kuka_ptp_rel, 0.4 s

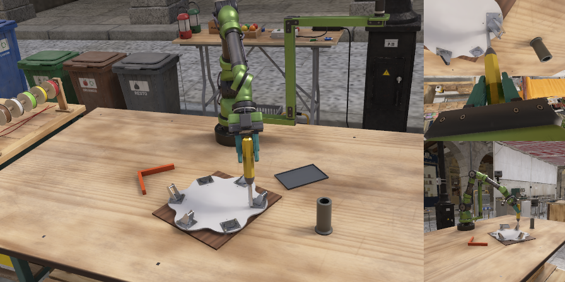R joints -21 14 7 109 -20 23 10, 459 218 189, 56 22 -80, -37 93 0, 34. Camera 1436 589 783, -80 -39 -45, -39 92 -10

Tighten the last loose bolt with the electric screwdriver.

PTP_REL {A1 -0.09, A2 0.17, A3 -0.04, A4 -0.18, A5 -0.08, A6 0.03, A7 0.08}
GRIP(0.3)
